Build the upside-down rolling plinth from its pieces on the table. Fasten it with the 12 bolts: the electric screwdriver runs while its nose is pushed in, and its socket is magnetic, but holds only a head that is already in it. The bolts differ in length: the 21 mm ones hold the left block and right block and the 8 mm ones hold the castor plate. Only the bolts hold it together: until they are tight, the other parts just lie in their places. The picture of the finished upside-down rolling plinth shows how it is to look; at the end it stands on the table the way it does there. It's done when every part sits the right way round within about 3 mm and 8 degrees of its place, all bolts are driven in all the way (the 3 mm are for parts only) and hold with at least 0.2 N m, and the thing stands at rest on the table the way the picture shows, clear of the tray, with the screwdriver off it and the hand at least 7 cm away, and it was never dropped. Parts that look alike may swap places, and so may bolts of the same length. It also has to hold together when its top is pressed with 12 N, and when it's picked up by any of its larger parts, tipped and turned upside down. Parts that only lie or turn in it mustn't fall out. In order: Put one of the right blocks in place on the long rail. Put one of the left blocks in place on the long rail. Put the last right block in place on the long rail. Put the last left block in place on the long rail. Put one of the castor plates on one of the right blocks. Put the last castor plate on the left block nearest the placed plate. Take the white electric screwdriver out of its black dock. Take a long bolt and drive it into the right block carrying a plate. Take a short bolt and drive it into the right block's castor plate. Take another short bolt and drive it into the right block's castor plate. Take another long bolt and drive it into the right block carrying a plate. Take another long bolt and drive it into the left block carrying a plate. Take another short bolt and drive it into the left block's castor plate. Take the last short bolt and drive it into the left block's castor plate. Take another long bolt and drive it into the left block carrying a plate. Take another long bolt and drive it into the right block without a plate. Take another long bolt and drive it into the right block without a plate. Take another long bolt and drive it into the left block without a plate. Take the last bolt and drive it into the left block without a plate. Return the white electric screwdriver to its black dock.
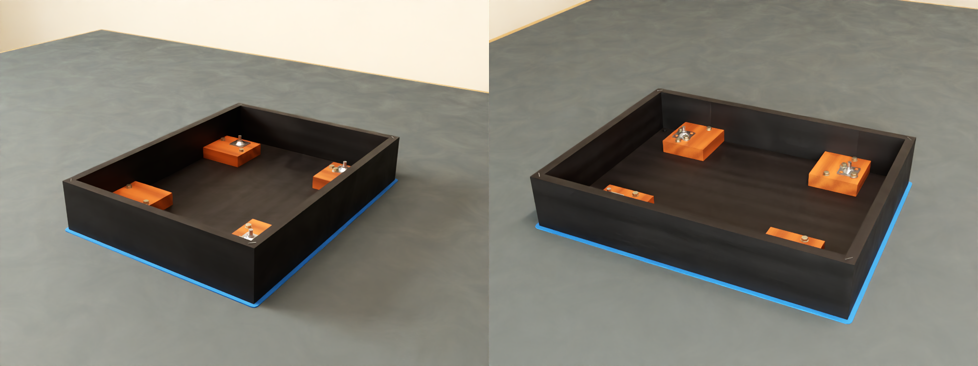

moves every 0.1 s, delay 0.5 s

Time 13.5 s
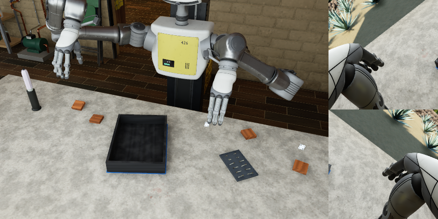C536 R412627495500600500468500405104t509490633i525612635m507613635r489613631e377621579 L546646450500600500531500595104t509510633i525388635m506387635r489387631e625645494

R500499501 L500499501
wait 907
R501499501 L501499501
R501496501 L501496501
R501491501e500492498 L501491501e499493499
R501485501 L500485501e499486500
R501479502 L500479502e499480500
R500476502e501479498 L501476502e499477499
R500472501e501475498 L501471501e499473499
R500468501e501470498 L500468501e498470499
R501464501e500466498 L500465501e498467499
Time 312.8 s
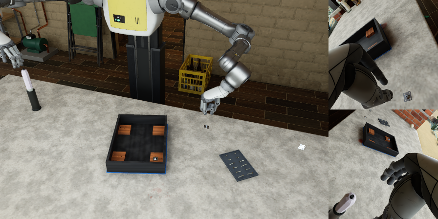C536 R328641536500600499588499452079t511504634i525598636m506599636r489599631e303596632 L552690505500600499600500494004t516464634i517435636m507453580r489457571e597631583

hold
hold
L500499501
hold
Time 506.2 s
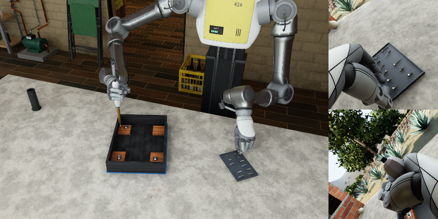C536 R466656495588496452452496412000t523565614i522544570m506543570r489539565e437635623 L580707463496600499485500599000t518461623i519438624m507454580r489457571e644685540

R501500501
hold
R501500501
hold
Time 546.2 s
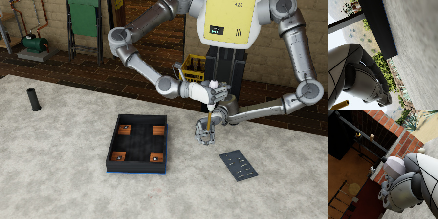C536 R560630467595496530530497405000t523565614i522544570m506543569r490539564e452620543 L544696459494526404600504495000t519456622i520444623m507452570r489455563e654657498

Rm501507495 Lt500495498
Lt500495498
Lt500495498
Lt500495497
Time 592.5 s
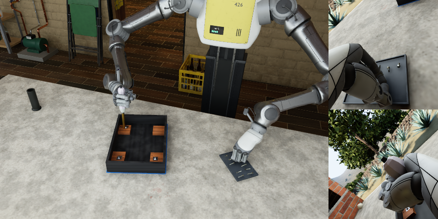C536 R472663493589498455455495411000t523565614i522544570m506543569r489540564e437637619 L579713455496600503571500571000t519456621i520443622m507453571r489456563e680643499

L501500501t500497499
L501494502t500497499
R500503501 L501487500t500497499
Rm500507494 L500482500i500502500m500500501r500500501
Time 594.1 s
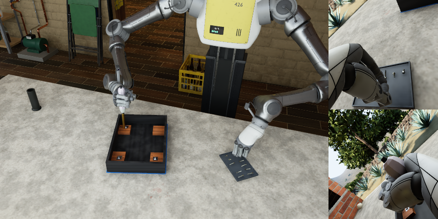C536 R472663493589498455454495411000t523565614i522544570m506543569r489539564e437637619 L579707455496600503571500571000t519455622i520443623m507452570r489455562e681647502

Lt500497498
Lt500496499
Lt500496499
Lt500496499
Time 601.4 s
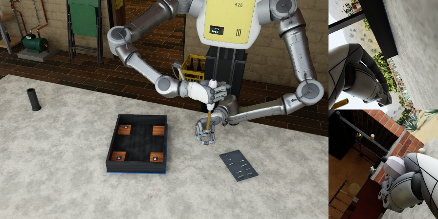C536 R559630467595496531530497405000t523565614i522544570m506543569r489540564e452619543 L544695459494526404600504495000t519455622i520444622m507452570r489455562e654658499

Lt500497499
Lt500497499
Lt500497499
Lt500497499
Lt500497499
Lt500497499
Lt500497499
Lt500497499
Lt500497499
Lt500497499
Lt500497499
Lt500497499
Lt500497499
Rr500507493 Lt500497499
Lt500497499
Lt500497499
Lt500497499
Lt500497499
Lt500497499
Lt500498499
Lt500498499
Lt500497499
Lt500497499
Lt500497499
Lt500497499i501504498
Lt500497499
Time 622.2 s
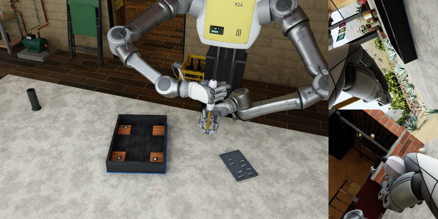C536 R559630467595496531530497405000t523565614i522544570m506543569r490540564e452619543 L543680459471524407596505472000t519454622i520445622m507452570r489455562e664645492

Rr499507493
hold
hold
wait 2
Rm501507495
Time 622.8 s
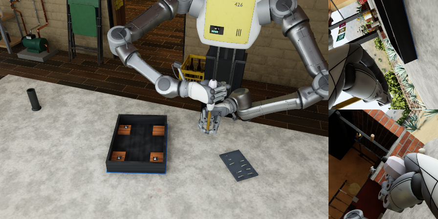C536 R559630467595496531530497405000t523565614i522544570m506544569r489540565e452619543 L543680459471524407596505472000t519454622i520445622m507452570r489455562e664645492

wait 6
Rm499507494
Rr500507492
hold
hold
hold
hold
hold
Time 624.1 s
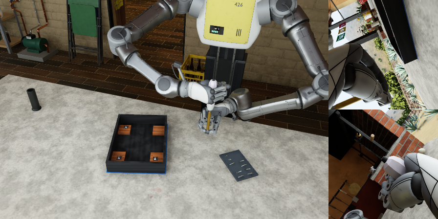C536 R559630467595496531530497405000t523565614i522544570m506544569r489540564e452619543 L543680459471524407596505472000t519454622i520445622m507452570r489455562e664645492

Rm500507494
Rr499507493
hold
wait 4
Rm501507495
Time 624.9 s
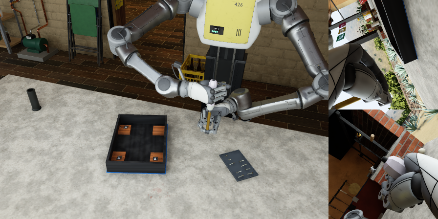C536 R559630467595496531530497405000t523565614i522544570m506543569r489540564e452619543 L543680459471524407596505472000t519454622i520445622m507452570r489455562e664645492

hold
hold
hold
hold
hold
Rm499507494
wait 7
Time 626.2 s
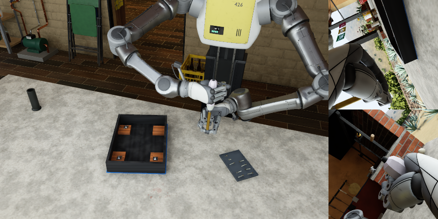C536 R559630467595496531530497405000t523565614i522544570m506543569r489540564e452619543 L543680459471524407596505472000t519454622i520445622m507452570r489455562e664645492

Rr500508494
hold
hold
hold
Rm501507495r499507493
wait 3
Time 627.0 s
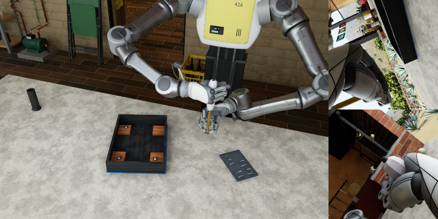C536 R559630467595496531530497405000t523565614i522544570m506544569r490540565e452619543 L543680459471524407596505472000t519454622i520445622m507452570r489455562e664645492

hold
hold
hold
Rm499507494
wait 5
Rr499507492
hold
hold
hold
hold
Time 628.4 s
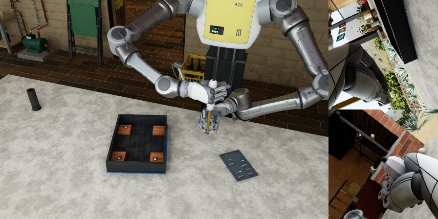C536 R559630467595496531530497405000t523565614i522544570m506544569r489540565e452619543 L543680459471524407596505472000t519454622i520445622m507452570r489455562e664645492

hold
hold
Rm501507494
hold
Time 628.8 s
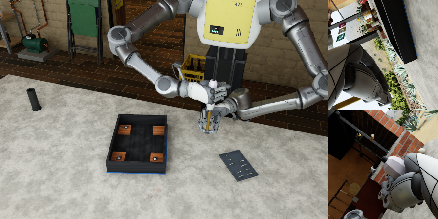C536 R559630467595496531530497405000t523565614i522544570m506544569r489540564e452619543 L543680459471524407596505472000t519454622i520445622m507452570r489455562e664645492

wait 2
L501498503t501494498i501505498m500500501r500500501
L504497512t502485493i503513493
Rr500507493 L509495516502498500500t502482491i503516490r500500501
Rm500507494 L521493504509489498500t501489494i502510494m499500502r500501503
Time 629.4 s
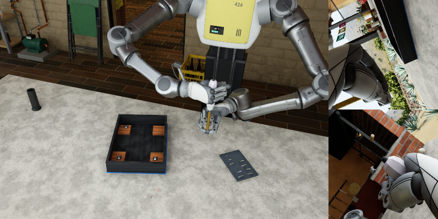C536 R559630467595496531530497405000t523565614i522544570m506543569r489540564e452619543 L543680459471524407596505472000t519454622i520445622m507452570r489455562e664645492

R498499502 L533492489516481497500t500498498i500502499m499501505r500501506e510489496
R489500506500503501500 L538492477519477497500t499507501i499493502m499500507r500501506
R478503510500506501500m499507495 L538493471520476499500t499504501i498495502m500500507r500501506
R465506514499509500500 L536494471521475502500t499506501i499493502m500500505r500501503e508485495
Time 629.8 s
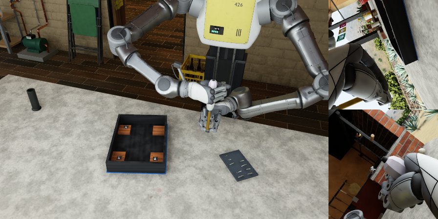C536 R559630467595496531530497405000t523565614i522544570m506543569r489540564e452619543 L545679463472525407596505473000t519453622i520446622m507452571r489455563e666645493

R456508518499511500500 L533496474521474505500t500502500i499498500m500500502
R451509521500512500500r499507493 L530499477520474507500t499504500i499497500m500500501
R449511522500512500500 L527503479520474508500t500501500
R450512521500512500500 L525506480520475509500t500502500i500498500e500497499
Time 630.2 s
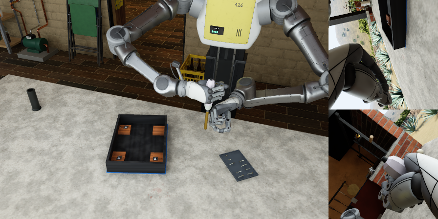C536 R555631469596496526526497404000t523565614i522544570m506543569r490540564e448620548 L562678454501550413600505504000t518457622i520441624m506453578r489456570e671640491

R450512521499513500500 L522509480519475510500
R451510521499513500500 L519511482518475510500i500499500
R450509522500512500500 L516514486518475511500
R450509522500512500500 L514516488516475514500
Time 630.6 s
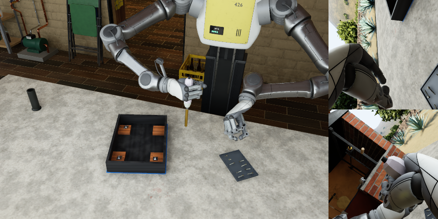C536 R534635476600496509509497400000t523565614i522544570m505544569r489540564e438625569 L575679445523574437591507541000t518461622i519438624m507453580r489457571e674637491

R450510521499513500500 L513518490514475516500e500514509
R450509520499513500500m501507494r499508494 L514520491512475517500
R451509519500513500500 L515521492509476517500
R451509519500513499500 L514526493507478517500
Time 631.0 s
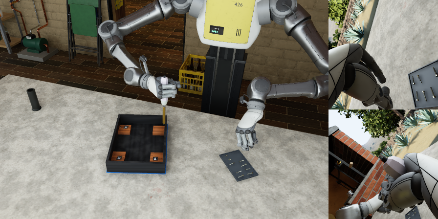C536 R513640484599497490490497401000t523565614i522544570m505544569r489540564e433627592 L584685439527592470569503573001t518462622i519437624m507453580r489457571e674638492

R455511519499512499500 L511530495505482514500
R466518514499509500500 L507529498502490508500
R478524509500506500500 L503523500e498510508
R490525504 L500513501
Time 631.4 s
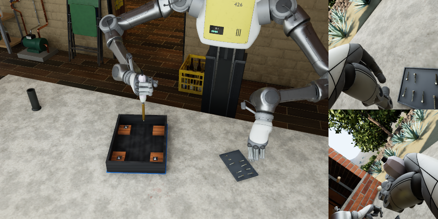C536 R491645492596497471471496404000t523565614i522544570m506544569r489540564e432627612 L589695436509600496537501593001t518462622i519436624m507453580r489457571e675645497

R498521502m500506494 L501504500499500500500
R502511500
Rr499507493
R501498501
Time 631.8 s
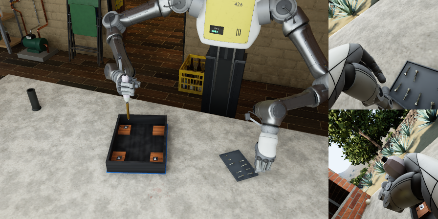C536 R475652497591497458458496409000t523565614i522544570m506544569r489540565e434628622 L591706435495600501521500598001t518462622i519436624m507453580r489457571e676652504

Rm499507495
hold
Rr500507493
hold
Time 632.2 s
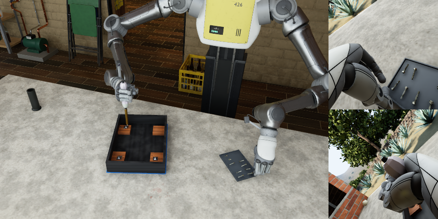C536 R474658497591496458458496409000t523565614i522544569m506544569r489540565e435631621 L591708435495600501521500598001t518462622i519436624m507453580r489457571e676653504

hold
hold
Rm500506494
hold
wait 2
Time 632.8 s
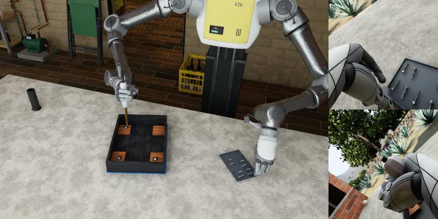C536 R474658497591496458458496409000t523565614i522544570m505544569r490540564e435631621 L591708435496600501521500598001t518462622i519436624m507453580r489457571e676653504

Rm501506495
hold
hold
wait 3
Rr499507493
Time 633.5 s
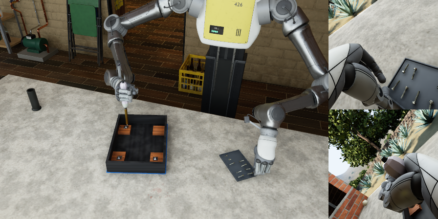C536 R474658497591496458458496409000t523565614i522544569m506544569r490540564e435631621 L591708435496600501521500598001t518462622i519436624m507453580r489457571e676653504

hold
Rm499506495
hold
hold
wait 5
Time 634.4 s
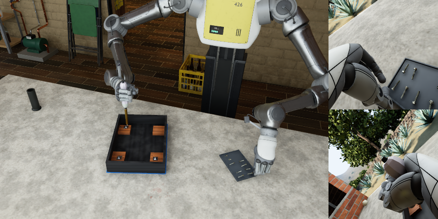C536 R474658497591496458458496409000t523565614i522544569m505544569r489540564e435631621 L591708435496600501521500598001t518462622i519436624m507453580r489457571e676653504

hold
R502499501m501506495
R503501500
R503502500
hold
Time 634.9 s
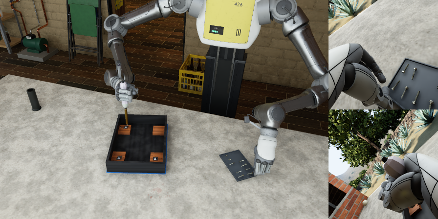C536 R474658497591496458458496409000t523565614i522544569m505544569r489540564e435631621 L591708435496600501521500598001t518462622i519436624m507453580r489457571e676653504

hold
hold
Rm500506495
hold
hold
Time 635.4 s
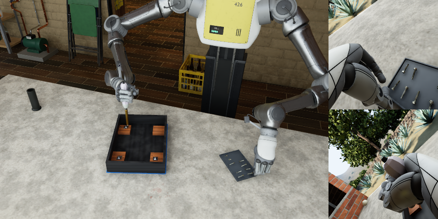C536 R475659497591496458458496409000t523565614i522544569m506544569r489540564e435632621 L591708435496600501521500598001t518462622i519436624m507453580r489457571e676653504

hold
Rm499506495
hold
hold
hold
hold
hold
Rm500506495
hold
hold
hold
Rm501506495
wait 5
Rm500506495
hold
hold
hold
Rr500507492
Rm499506495
hold
Rr499507493
hold
R502498501
R502499501
R502501501m500506495
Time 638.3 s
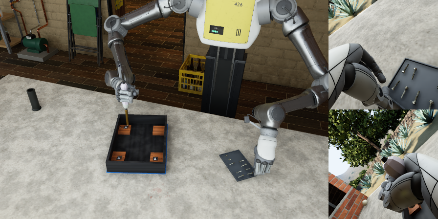C536 R475659497591496458458496409000t523565614i522544569m505544569r489540564e435632621 L591708435496600501521500598001t518462622i519436624m507453580r489457571e676653504

hold
R501501501
R501501501
hold
Rm501506495
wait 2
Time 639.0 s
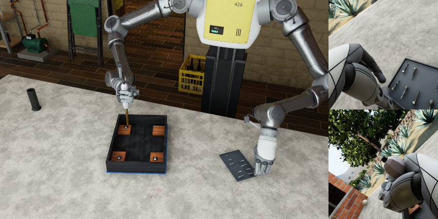C536 R475660497591496458458496409000t523565614i522544569m506544569r489540564e436632621 L591708435496600501521500598001t518462622i519436624m507453580r489457571e676652504

hold
hold
Rm500506495
Rr499508494
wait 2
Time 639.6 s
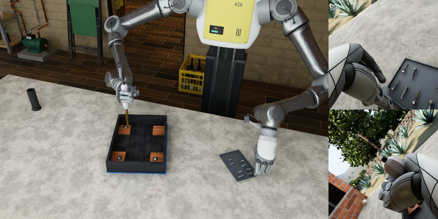C536 R475660497591496458458496409000t523565614i522544569m506544569r489540564e436632621 L591708435496600501521500598001t518462622i519436624m507453580r489457571e676653504

hold
hold
Rm499506495
hold
hold
hold
Rr500507493
hold
hold
Rm501506495
hold
hold
hold
Rr499507493
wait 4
Rm499506495
hold
hold
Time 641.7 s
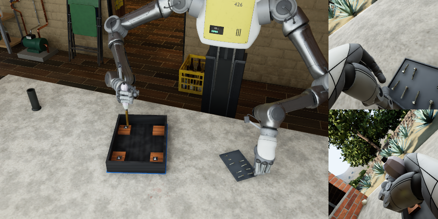C536 R475660497591496458458496409000t523565614i522544569m505544569r489540564e436632621 L591708435496600501521500598001t518462622i519436624m507453580r489457571e676653504

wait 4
R502499500m501506495
R502501500
R503502500
R503502500
R503503500
hold
hold
hold
R501500501500500498500m499506494
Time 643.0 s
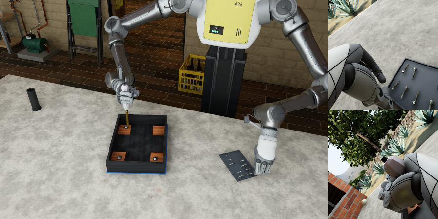C536 R475661497591497458458496409000t523565614i522544570m506544569r489540564e436633620 L591708435496600500521500598001t518462622i519436624m507453580r489457571e676652504

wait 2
R501502501m500506495
R501503501 L498500502
R501503501 L494504503
R501503501 L492507504
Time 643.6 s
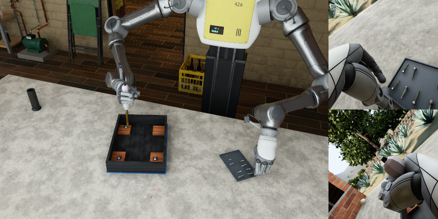C536 R476662497591498458458496409000t523565614i522544569m506544569r489540564e436633620 L591708435495600501521500598001t518462622i519436624m507453580r489457571e675653504

R501503501 L492509504
L495509503
R501503501 L499506504
L500503504
